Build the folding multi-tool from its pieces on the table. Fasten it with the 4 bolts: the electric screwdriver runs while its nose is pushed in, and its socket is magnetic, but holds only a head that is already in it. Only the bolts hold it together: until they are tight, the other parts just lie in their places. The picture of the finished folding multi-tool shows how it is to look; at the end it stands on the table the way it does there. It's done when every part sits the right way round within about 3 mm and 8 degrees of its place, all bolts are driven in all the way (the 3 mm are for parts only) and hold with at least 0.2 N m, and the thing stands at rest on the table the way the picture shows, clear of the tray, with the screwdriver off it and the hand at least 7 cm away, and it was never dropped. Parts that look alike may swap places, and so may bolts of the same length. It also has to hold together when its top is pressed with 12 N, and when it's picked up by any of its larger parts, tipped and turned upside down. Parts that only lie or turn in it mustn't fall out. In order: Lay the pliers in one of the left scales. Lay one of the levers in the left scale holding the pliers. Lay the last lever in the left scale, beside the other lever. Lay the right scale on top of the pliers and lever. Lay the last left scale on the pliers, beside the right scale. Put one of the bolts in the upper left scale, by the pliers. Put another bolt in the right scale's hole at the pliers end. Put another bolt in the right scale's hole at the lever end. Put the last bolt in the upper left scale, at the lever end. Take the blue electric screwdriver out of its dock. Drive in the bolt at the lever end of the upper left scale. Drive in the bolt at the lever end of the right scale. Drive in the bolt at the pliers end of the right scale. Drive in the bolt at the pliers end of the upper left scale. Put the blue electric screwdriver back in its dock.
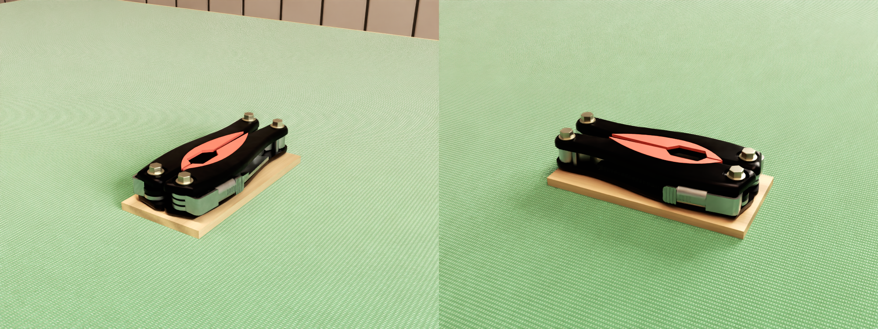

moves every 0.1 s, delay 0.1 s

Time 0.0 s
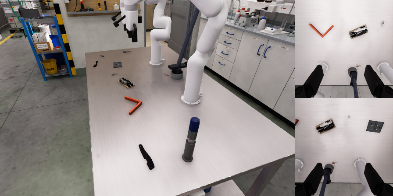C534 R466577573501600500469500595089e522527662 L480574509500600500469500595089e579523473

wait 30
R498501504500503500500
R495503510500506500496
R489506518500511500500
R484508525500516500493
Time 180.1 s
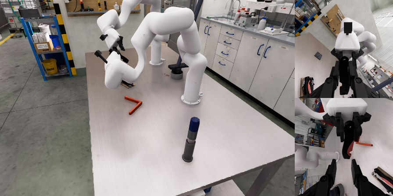C534 R460593511550551430436576510035e507526619 L451590495486481597564423494020e535536464

R505504494500500500505
R502503497
R501502498
hold
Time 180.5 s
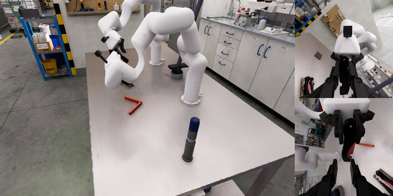C534 R462595509550551430436576510030e506527618 L451590495486481597564423494020e535536464

hold
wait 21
R500500499
R501502497
R502505495500500501500
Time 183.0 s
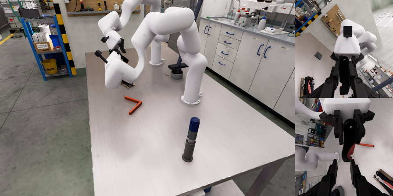C534 R462595509550551430436576510030e506527618 L451590495486481597564423494020e535536464

R503506495
R502505495501500501500
R502504496501500501500
R503503496
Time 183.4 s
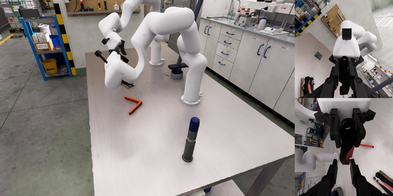C534 R463597506549552430435575511030e506527616 L451590495486481597564423494020e535536464

R502503497
R502502497
hold
R500500500
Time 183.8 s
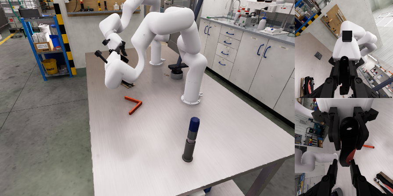C534 R464598505549552430435575511030e506527615 L451590495486481597564423494020e535536464

hold
hold
hold
hold
R500500500500500500486
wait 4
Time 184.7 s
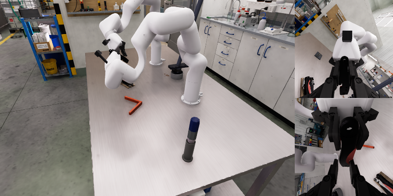C534 R464598505549552430435575511023e506527616 L451590495486481597564423494020e535536464

hold
R500500500500500501494
hold
R500500499
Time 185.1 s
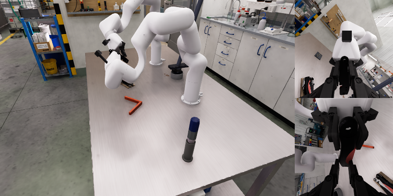C534 R464598505549552430435575511021e506527616 L451590495487481597564424494020e535536464

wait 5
R501500500500499500500
hold
hold
hold
hold
Re496500504
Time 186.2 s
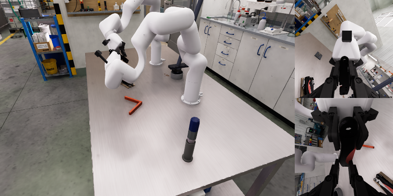C534 R464598505549552430435575510021e506527615 L451590495486481597564424494020e535536464

hold
L500500501501500500514
L500500501501500500510
R500500499
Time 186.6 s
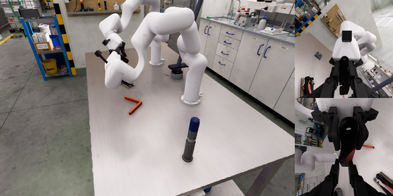C534 R464598505549552431435575510021e505527616 L451590495487481597564424494020e535536464

hold
hold
hold
L500500499
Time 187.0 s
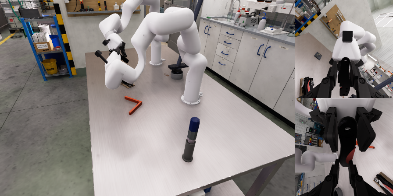C534 R464598505549553431435575510021e505527616 L451590496487480597564424493030e534536464

L500500498
L500500496
L500500493
L501501489
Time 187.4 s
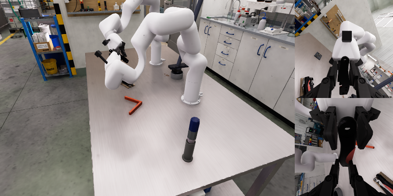C534 R464598505549553431435575510021e505527616 L451590494487480597564424493030e534536463

L503503483
L504505479
L503504480
L503503484
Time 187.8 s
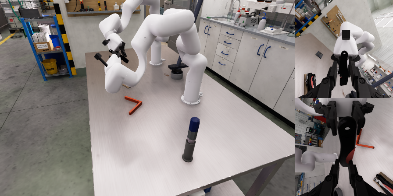C534 R464598505549553431435575510021e505527616 L452592486486481597564424494030e533538460

L502500488
L501501492
L500500496
L500500498
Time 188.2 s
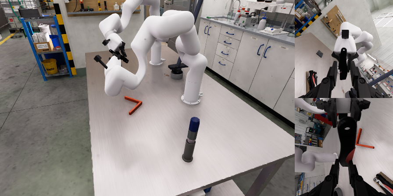C534 R464598505549553431435575510021e505527616 L453592482486480597564424494030e533539459

hold
hold
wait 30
R500500501500500501500
R500502503501499504500
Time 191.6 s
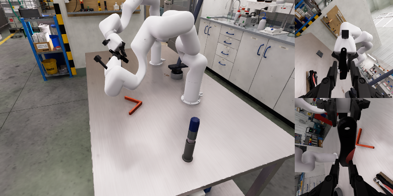C534 R464598505549553431435575510021e505527616 L453592482487480597564424494030e533539458

R500506506504497508500
R501511511507494515500
R500515516510491522500
R499521521514486528500
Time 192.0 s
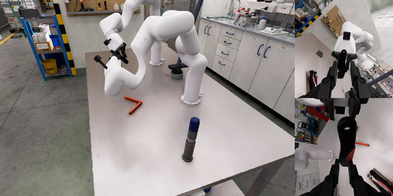C534 R464601508545562436425565511021e507527618 L453592482487480597564424493030e533539458

R498528525518482532500
R497530526520480532500
R497528524520481529500
R498529524521480526500
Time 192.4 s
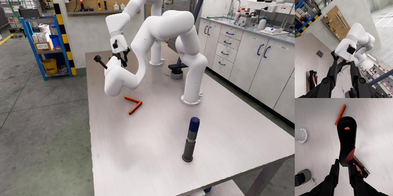C534 R463612518524590463403526499021e511525620 L453592482487480597564424493030e533539458

R499530524523479524500
R499532526526478521500
R499533525527478519500
R498535524528478517500
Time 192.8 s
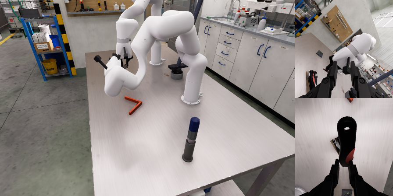C534 R462625529496600499404496471021e512526617 L453592482487480597564424493030e533539458

R498535522528480515500
R498534519525484512500
R499534515521487509500
R499527509513492506500
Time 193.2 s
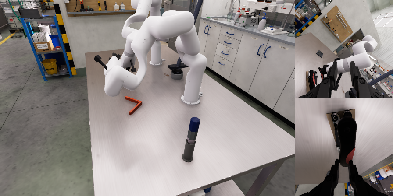C534 R461642539468588535420495440021e509532602 L453592482487480597564424494030e533539458

R500517504506497503500
R500509501502499501500
R501506501
hold
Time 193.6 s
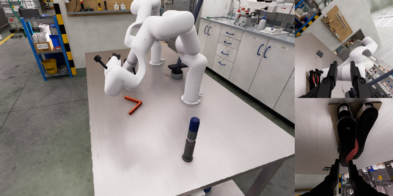C534 R461649541463584541423497436021e508534598 L453592482487480597564424494030e533539458

hold
hold
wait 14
R500501500
R500504501
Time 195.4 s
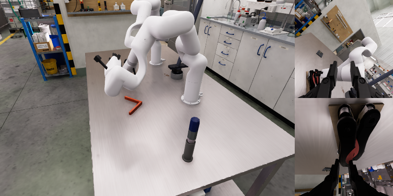C534 R461649541463584540423497436021e508534598 L453592482487480597564424494030e533539458

R500506501
R500506501500500499500
R500504501
R499503501
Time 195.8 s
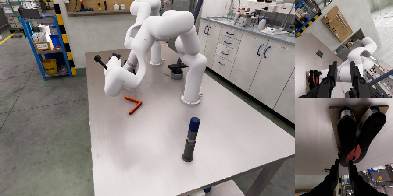C534 R461652541464584540423498436021e508535597 L453592482487480597564424494030e533539458

R500503500
hold
hold
hold
hold
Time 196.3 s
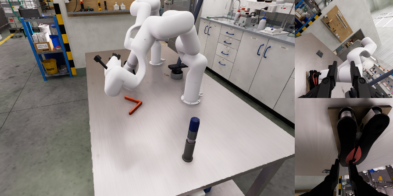C534 R461653542464584540423498436021e507535597 L453592482487480597564424494030e533539458

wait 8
R500501500
R500502500
R500502500
R500502500
R500502501
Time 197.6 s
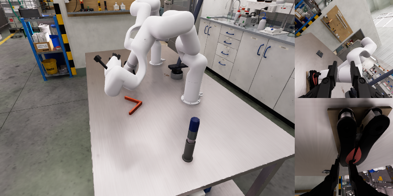C534 R461653541464584540423498436021e507536597 L453592482487480597564424494030e533539458

R500502501
R501502501
R500502501501499501500
R500502500
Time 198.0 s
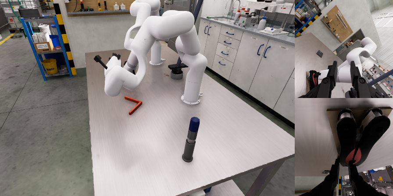C534 R461653541464584540423497436021e507536596 L453592482487480597564424494030e533539458

R500502501
R501502502500501500500
R502502502500500500500
R501502501
